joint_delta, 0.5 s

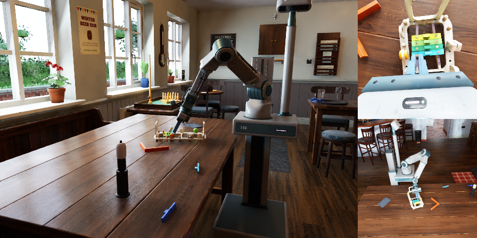R joints 26 53 -53 128 -64 -35 -93, 222 -462 65, 13 -43 -89, -96 -29 0, 6. Torso joints 517. Base. Camera 1695 92 444, -92 -33 -19, -34 94 0

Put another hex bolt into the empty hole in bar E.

R507519507491516491489497 B500500500
